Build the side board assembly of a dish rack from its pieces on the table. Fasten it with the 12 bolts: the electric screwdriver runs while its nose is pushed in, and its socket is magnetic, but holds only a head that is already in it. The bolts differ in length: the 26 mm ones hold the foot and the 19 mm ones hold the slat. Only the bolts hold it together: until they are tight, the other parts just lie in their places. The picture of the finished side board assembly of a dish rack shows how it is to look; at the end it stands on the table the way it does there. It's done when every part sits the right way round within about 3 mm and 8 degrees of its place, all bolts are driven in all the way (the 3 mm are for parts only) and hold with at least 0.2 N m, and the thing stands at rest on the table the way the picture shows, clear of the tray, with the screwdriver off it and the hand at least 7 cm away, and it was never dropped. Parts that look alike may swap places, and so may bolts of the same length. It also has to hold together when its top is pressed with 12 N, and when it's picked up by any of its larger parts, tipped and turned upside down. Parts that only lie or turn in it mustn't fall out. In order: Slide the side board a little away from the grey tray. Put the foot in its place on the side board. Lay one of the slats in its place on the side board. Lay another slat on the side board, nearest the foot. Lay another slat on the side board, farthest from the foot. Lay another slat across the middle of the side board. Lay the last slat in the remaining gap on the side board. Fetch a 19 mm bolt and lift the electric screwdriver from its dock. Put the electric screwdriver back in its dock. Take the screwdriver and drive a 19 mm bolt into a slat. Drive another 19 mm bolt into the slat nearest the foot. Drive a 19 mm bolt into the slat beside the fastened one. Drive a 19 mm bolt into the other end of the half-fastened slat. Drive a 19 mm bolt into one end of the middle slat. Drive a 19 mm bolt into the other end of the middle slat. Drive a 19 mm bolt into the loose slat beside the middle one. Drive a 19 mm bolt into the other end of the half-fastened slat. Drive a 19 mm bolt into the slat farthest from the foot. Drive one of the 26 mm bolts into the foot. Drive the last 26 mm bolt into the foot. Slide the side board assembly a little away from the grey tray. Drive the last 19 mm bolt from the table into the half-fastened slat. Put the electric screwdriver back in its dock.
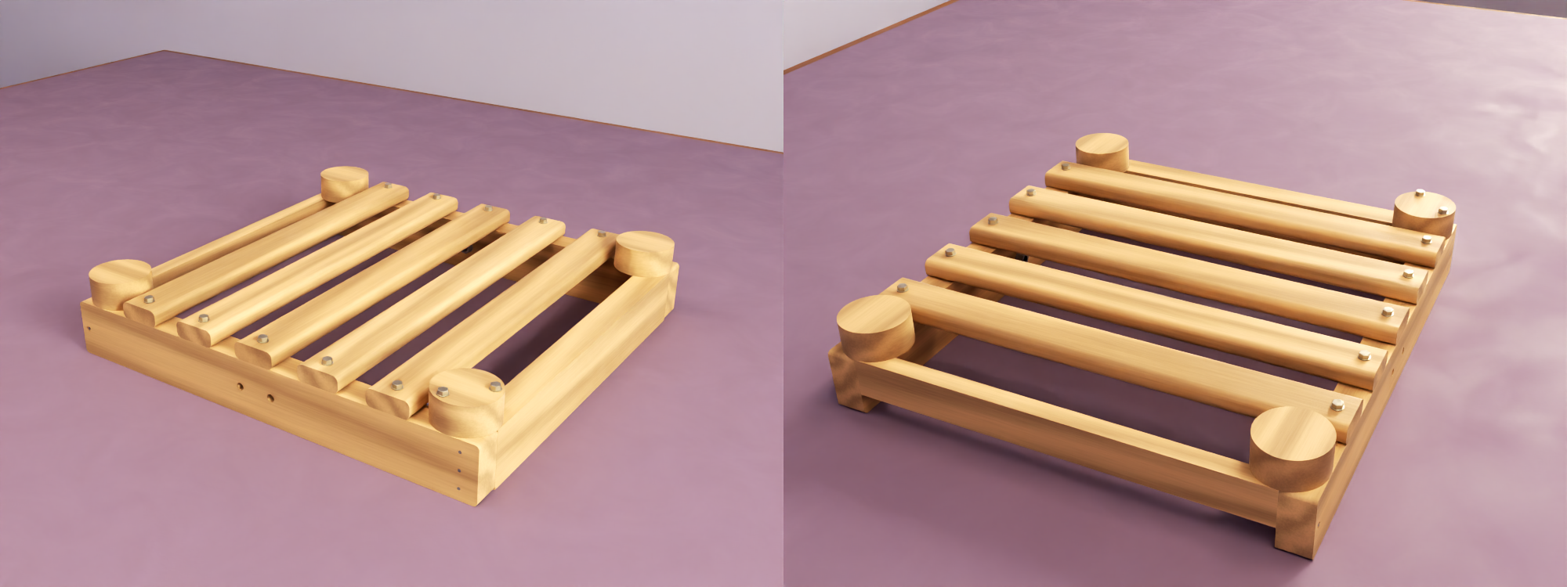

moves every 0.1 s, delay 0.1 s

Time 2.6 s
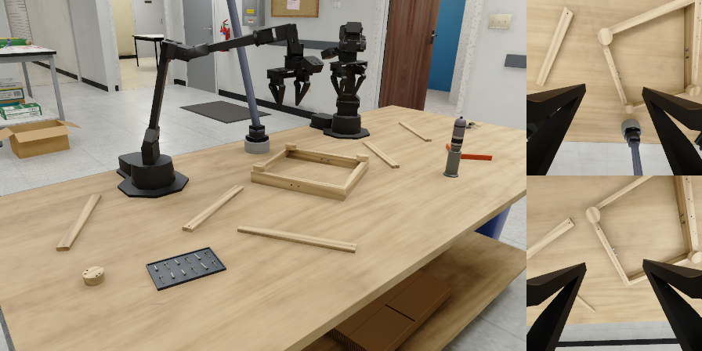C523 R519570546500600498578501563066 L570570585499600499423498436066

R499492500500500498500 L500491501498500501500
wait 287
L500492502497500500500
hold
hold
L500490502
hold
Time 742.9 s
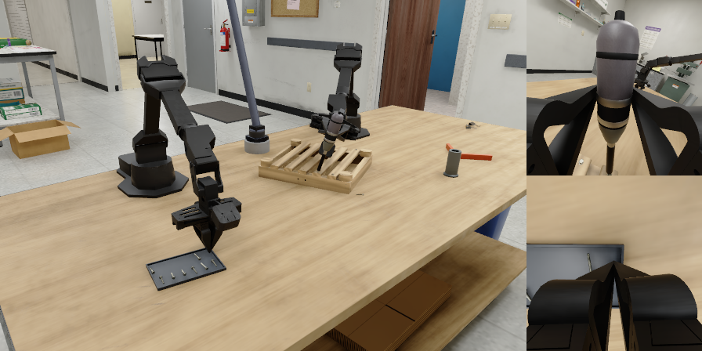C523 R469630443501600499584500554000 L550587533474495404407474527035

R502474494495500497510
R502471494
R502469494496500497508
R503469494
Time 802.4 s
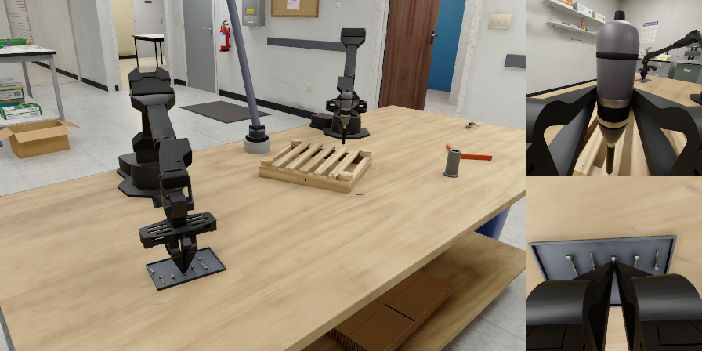C523 R457631427499600502413500451002 L573584598478492403402501522035

hold
hold
hold
hold
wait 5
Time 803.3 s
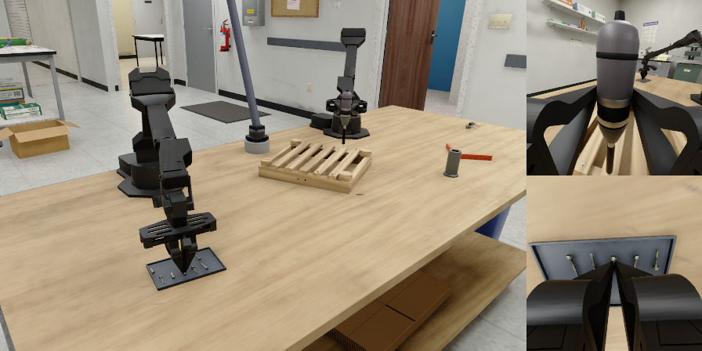C523 R457631427499600502413500451002 L573584598478493403402501522035

hold
hold
hold
hold
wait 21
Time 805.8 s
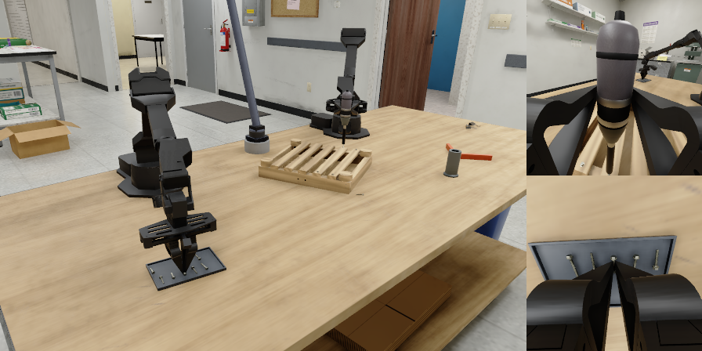C523 R457631427499600502413500451002 L573584598478493403402501522035

hold
hold
L500495499
L500497498
L501500497499499501500
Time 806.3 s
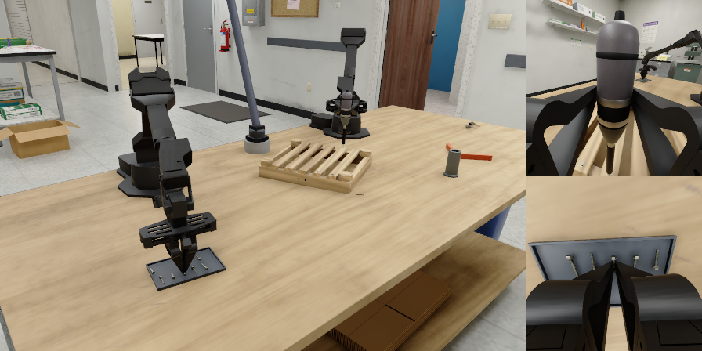C523 R457631427499600502413500451002 L573584598478493403402501521035

L501503497
L501503497
L500501497498500500500
L500498498
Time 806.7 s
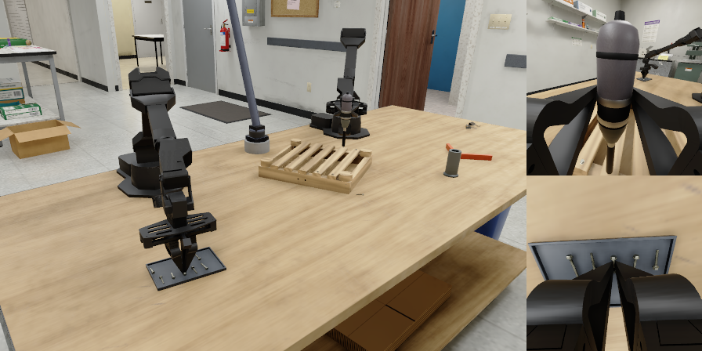C523 R457631427499600502413500451002 L573586597479493402402500521035

L500498498499500500500
L500498499499500501500
L500498499500500500500
L500499499
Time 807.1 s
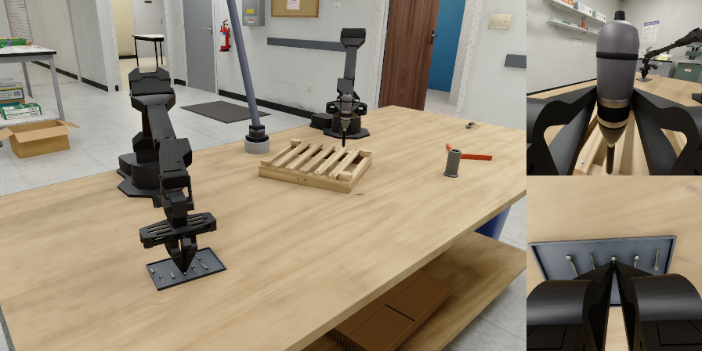C523 R457631427499600502413500451002 L573586597479493403402501521035

hold
hold
hold
hold
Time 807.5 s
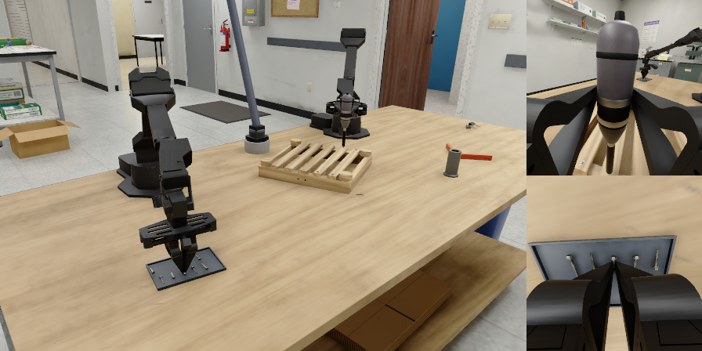C523 R457631427499600502413500451002 L573586597479493402402501521035

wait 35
R499490497498500500500 L500500499
R500473494495500499500 L501503500501500499500
R503460494494499497500 L501504500
R508450496493498496500 L501505500
R519443502493495493500
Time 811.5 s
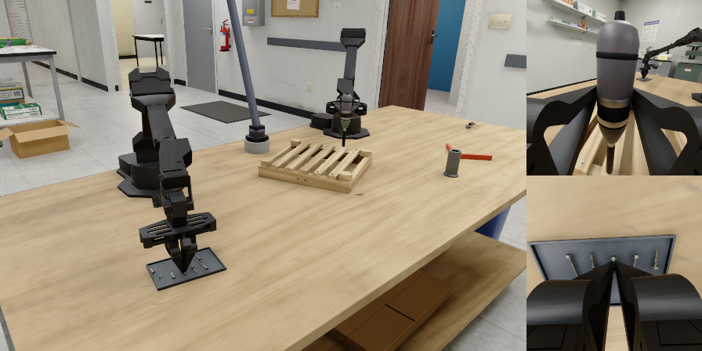C523 R457630427499600503413500450002 L573586597479493403402501521035

R531445511494490490500 L501506500
R544450521496485487500 L501506500502499499500
R553454531497481484500 L501506501
R560459538498479482500 L501507501
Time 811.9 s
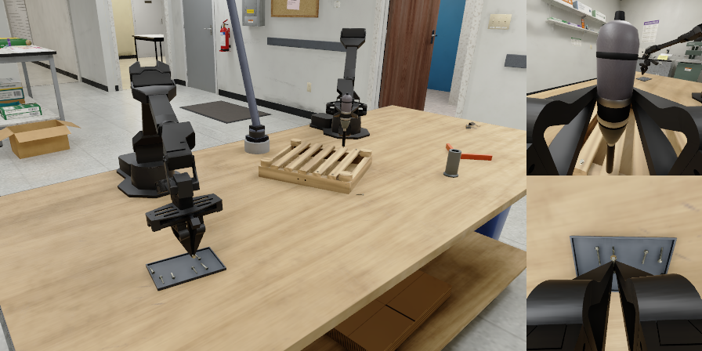C523 R465620431507600502419507442002 L573587597479493402402501521035

R564462541498478481500 L500507501502500499500
R566466542497478480500
R565471543497478480500
R565473545497479479500
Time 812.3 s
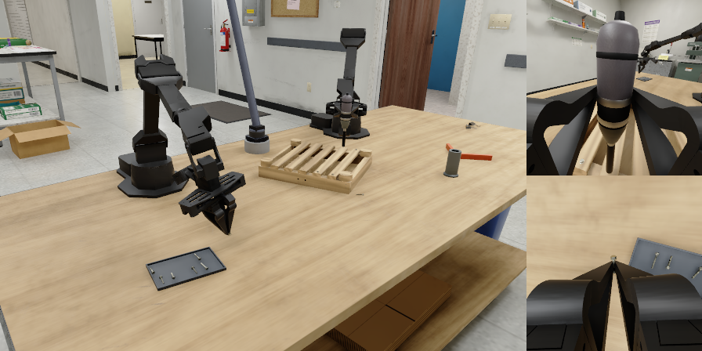C523 R484615443524597507438521425002 L573587597479493402402501521035

R565475548497480479500 L501507501
R564473549497481479500
R563470550497481479500 L501507501
R561466550497482479500
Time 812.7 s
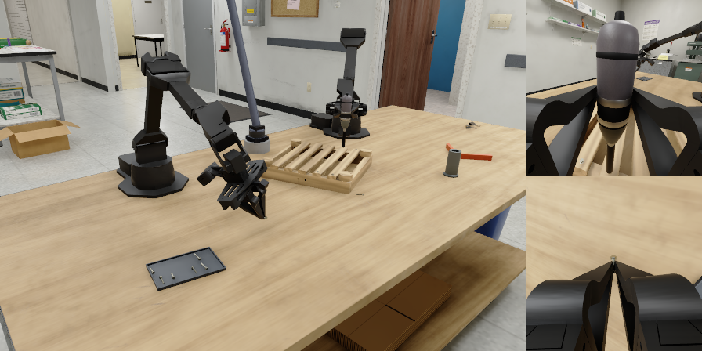C523 R503614458539591515461531413002 L573587597479493402402501521035

R559461550497482478500 L500508500
R557458549496483478500
R554455547496483478500
R546456540496486480500 L501507500
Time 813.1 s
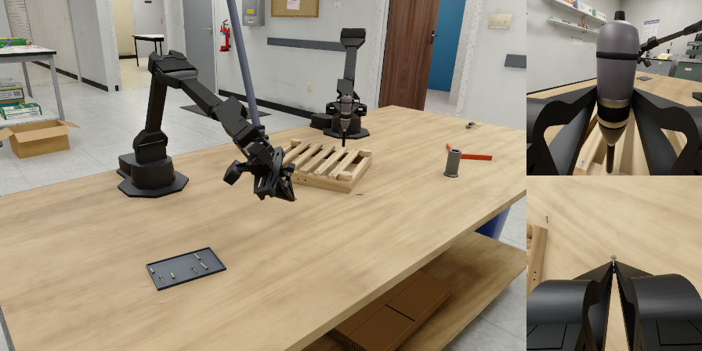C523 R521609473552582524486536408002 L573587597479493402402501521035

R536460530497489483500
R526464518496493487500
R516469509
L500507501503500499500
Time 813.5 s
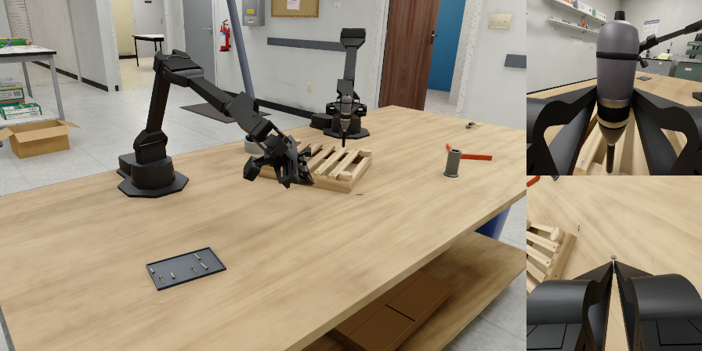C523 R530604483559575531502537407002 L573587597479493402402501521035

hold
R505476499 L501507501
hold
hold
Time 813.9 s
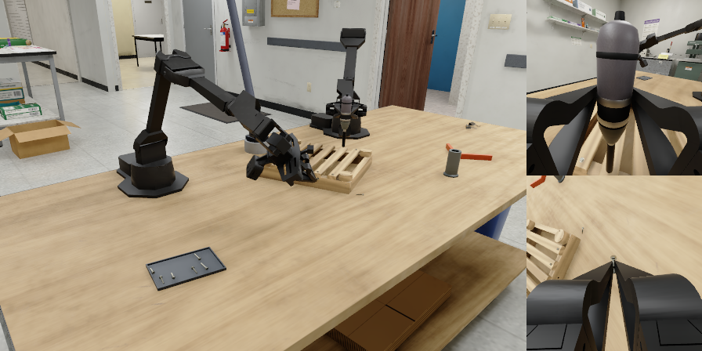C523 R531604483559574531503537407002 L573588597479494402402501521035

hold
L501506500
hold
hold
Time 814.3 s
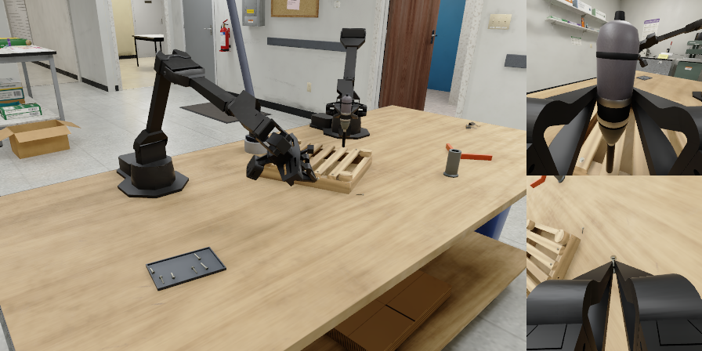C523 R531604483559574531503537407002 L573588597479494402402501521035

hold
L501507500
hold
hold
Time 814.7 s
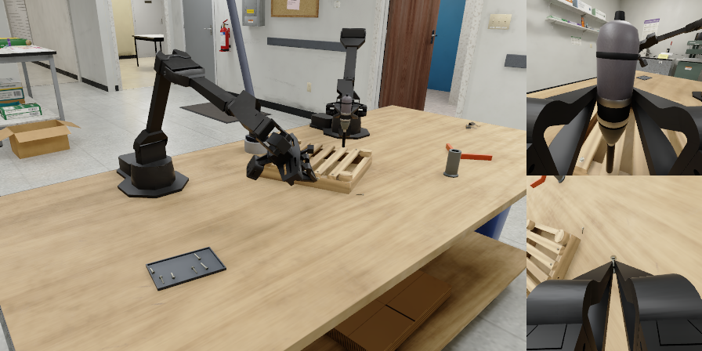C523 R531604483559574531503537407002 L573588597479494402402501521035

hold
hold
hold
hold
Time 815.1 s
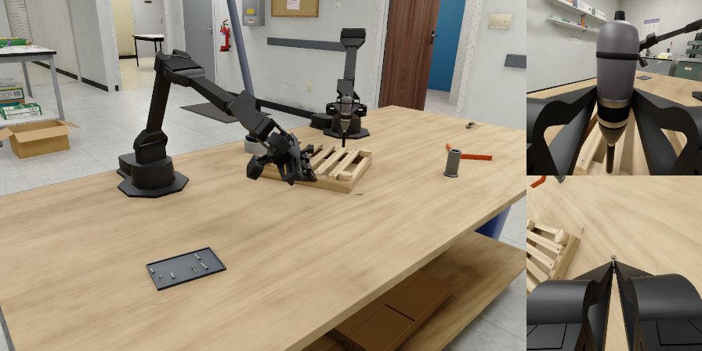C523 R531604483559574531503537407002 L573588597479494402402501521035

hold
hold
hold
hold
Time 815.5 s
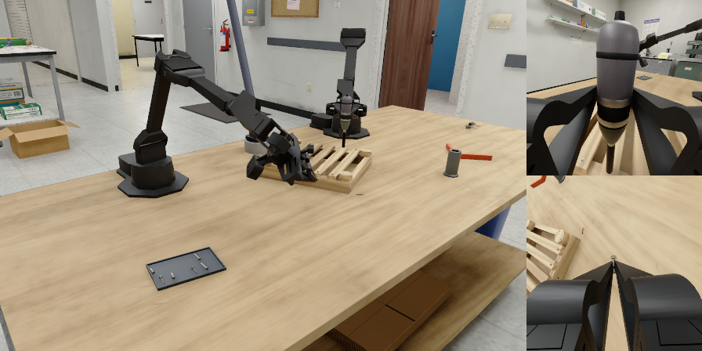C523 R531604483559574531503537407002 L573588597479494402402501521035

hold
L501508501
hold
L500508501
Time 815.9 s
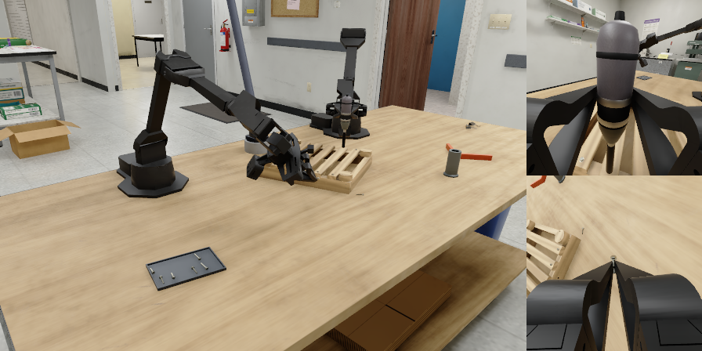C523 R531604483559574531503537407002 L573588597479494402402501521035

hold
L500508501
hold
L501508501
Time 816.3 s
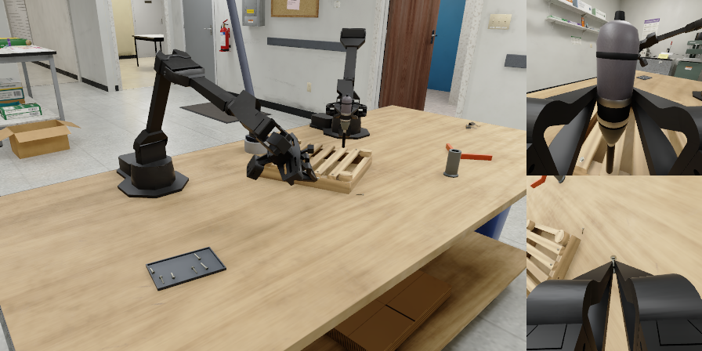C523 R531604483559574531503537407002 L573588597479494402402501521035

hold
L501508501
hold
hold
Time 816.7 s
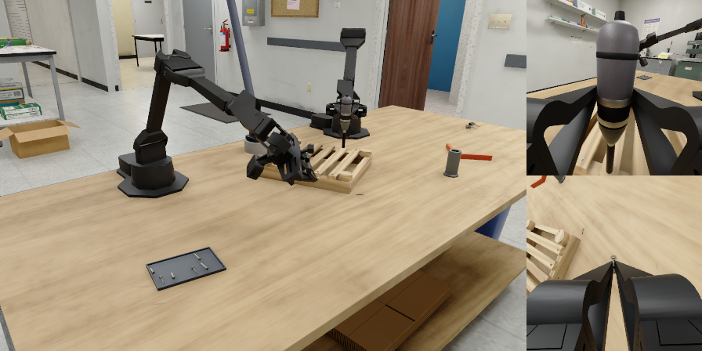C523 R531604483559574531503537407002 L573588597479494402402501521035

hold
hold
hold
hold
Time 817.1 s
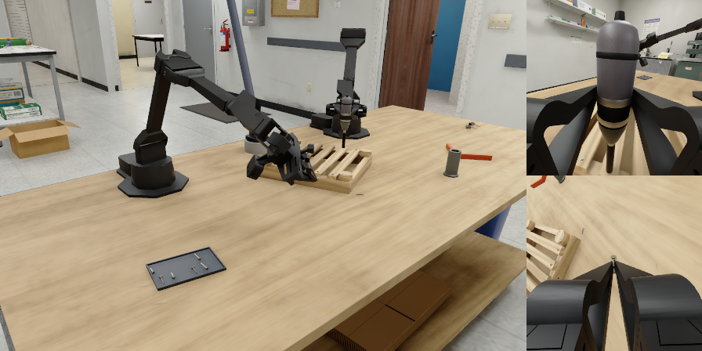C523 R531604483559574531503537407002 L573588597479494402402501521035

hold
hold
hold
hold
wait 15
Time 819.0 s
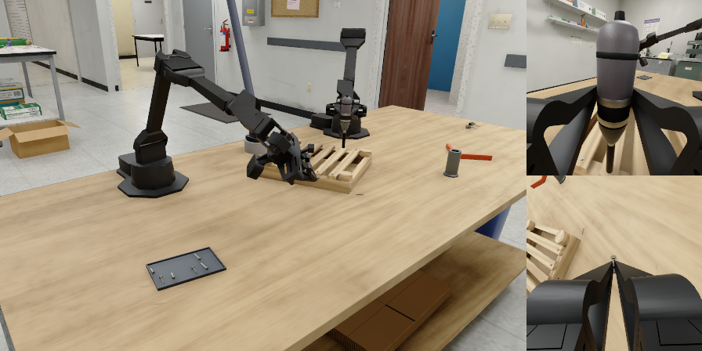C523 R531603483560574531503537407002 L573588597479494402402501521035

hold
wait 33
R505477502497500494500 L500504501
R509474508497499492500 L499498500499500500500
R517469517496497487500 L500495500498499502500
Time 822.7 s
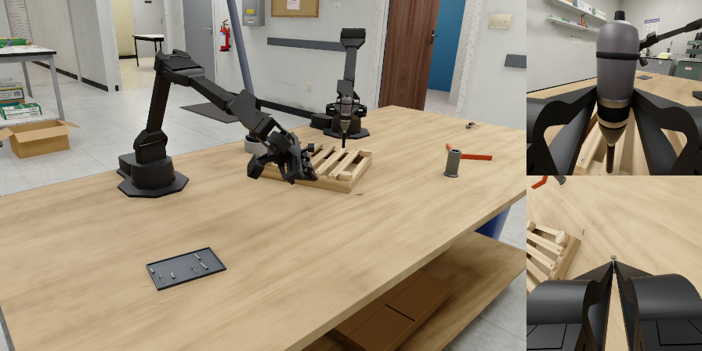C523 R532603484561573531504536407002 L573588597479494402402501521035

R527464529496495482500 L503495500498499504500
R535458539496493477500 L507496498499498507500
R541454546496493473500 L512498496501498512500
R543451550496494471500 L517499494503498516500
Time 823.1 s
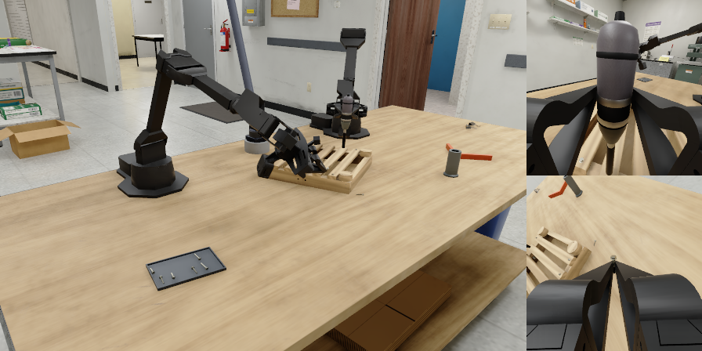C523 R542598493570562534516532407002 L575588597481493402402495519035

R545449552496495470500 L521500492504498520500
R544451553496497471500 L523500491504499521500
R544457554497499473500 L524499491504499522500
R543461555497501474500 L522492492502500520500
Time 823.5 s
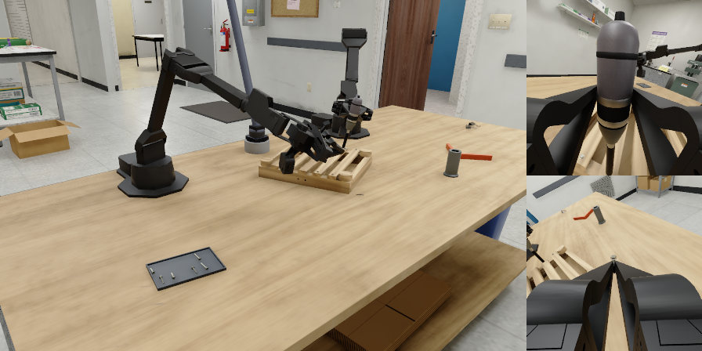C523 R556590509583542536529522407002 L582589595484493402405474517035

R544462554497503474500 L518482494500500517500
R544465553496505476500 L513472494497500511500
R544471551496508479500 L508464492
R543478549496510483500 L504456485493499499500
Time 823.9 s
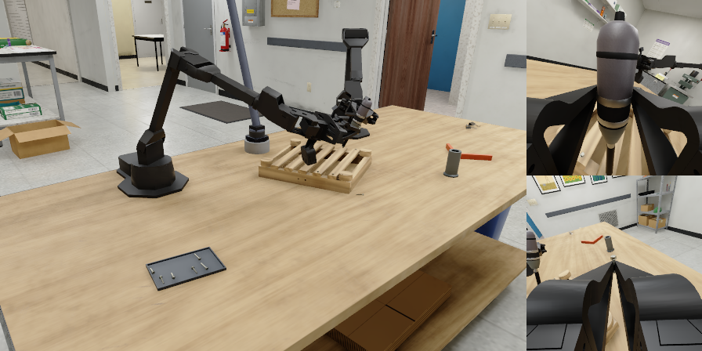C523 R569582525593522531530509405002 L586588594485495401410459516035

R542482547496511486500 L502449475493497494500
R536486541497510490500 L502445463493496491500
R527490532498508494500 L500444452494496488500
R518491521 L499442446494496487500
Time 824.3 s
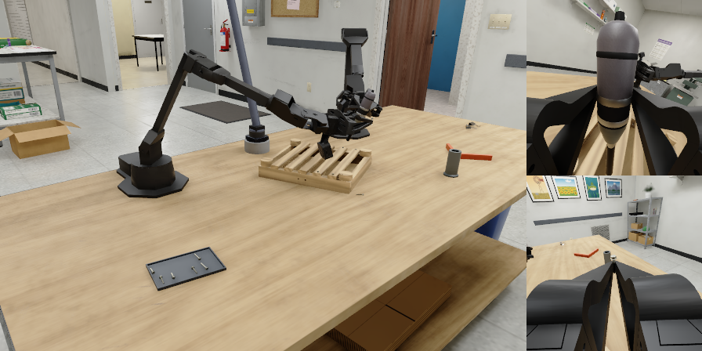C523 R580580538597513520521500402002 L587578584487495401407467514035

L498439444494496487500
L498440443495496488500
R503489501 L498439443495496489500
L497438443494496489500
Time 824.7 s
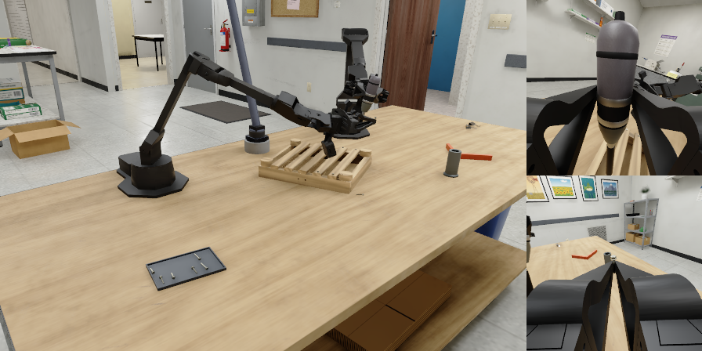C523 R583581541597513518519501402002 L586563567490494401402481510035

L496438443494497489500
L494438445495497490500
L494439447495498491500
L494444453495499492500
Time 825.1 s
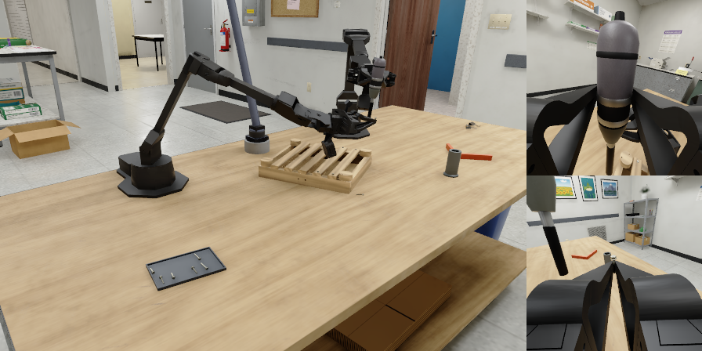C523 R583581541597513518518501402002 L585548549493493400400494508035

L494454461495499493500
L495468472
L496483484496500497500
L497492493
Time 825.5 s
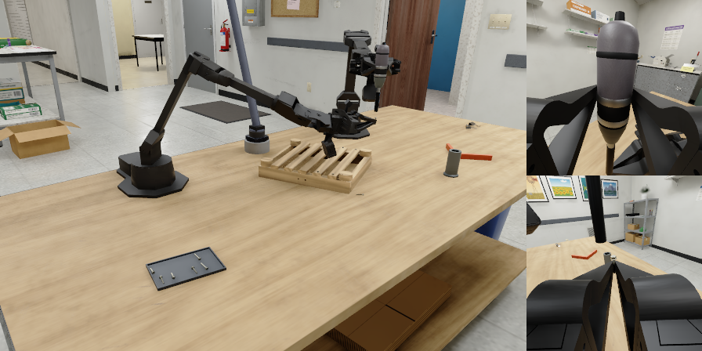C523 R583581541597513518518501402002 L584541539493493400400500507035

L498494498
L498491500
hold
hold
